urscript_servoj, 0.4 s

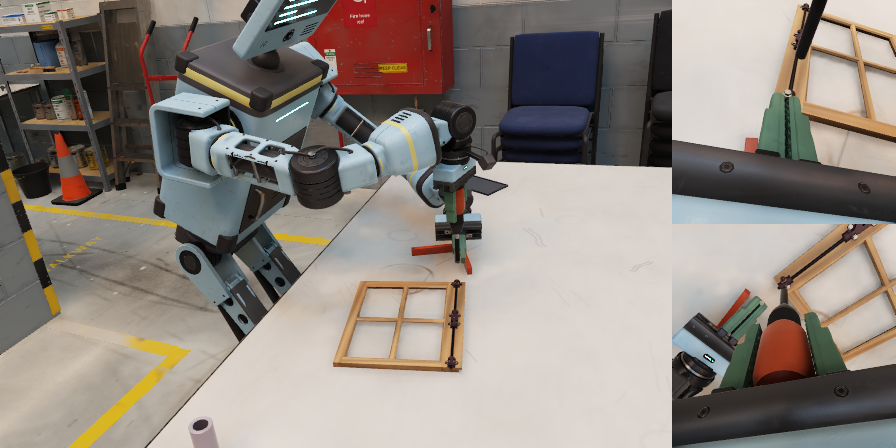R joints 107 18 -74 72 -102 100 64, 593 -104 194, 0 0 -100, -20 -98 0, 38. L joints 67 17 -57 73 -82 36 -62, 584 -52 55, 26 -90 -36, -96 -28 1, 2. Torso joints 419. Base. Camera 908 -1286 755, -42 81 -42, 91 41 -11
servoj([1.8683, 0.3118, -1.2917, 1.2648, -1.7798, 1.7518, 1.1159]) # right
rq_move(167) # right
servoj([1.1742, 0.3004, -0.9883, 1.2721, -1.4253, 0.6203, -1.0740]) # left
rq_move(250) # left
set_torso([0.419])
set_base([0.000, 0.000, 0.0000])

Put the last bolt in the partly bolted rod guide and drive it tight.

servoj([1.8692, 0.3121, -1.2908, 1.2656, -1.7789, 1.7530, 1.1164]) # right
rq_move(255) # right
servoj([1.1904, 0.1953, -0.9801, 1.1468, -1.4009, 0.6282, -1.1592]) # left
rq_move(248) # left
